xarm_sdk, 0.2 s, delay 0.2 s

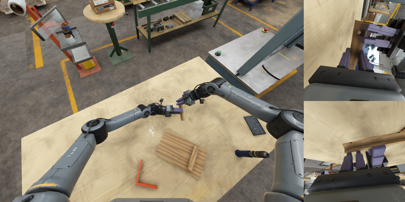R 542 -198 103, 2 55 -84, -100 3 0, 14. L 480 -207 86, 2 -97 -22, 1 -22 97, 28. Base. Head 0 64. Camera 222 0 790, 44 0 -90, 0 -100 0
right.set_servo_cartesian([542.2, -197.8, 102.8, 179.9, 33.1, -91.7])
right.set_gripper_position(128)
left.set_servo_cartesian([480.0, -206.7, 86.2, 103.0, 0.3, 1.4])
left.set_gripper_position(249)
base.move(0.0, 0.0, 0.0)
head.move(0.1, 64.1)

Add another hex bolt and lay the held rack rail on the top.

right.set_servo_cartesian([544.6, -208.8, 134.6, 180.0, 32.1, -91.7])
left.set_servo_cartesian([480.1, -206.8, 86.3, 103.0, 0.3, 1.4])
left.set_gripper_position(0)
base.move(-0.2, 0.1, 0.0)
head.move(0.2, 64.1)
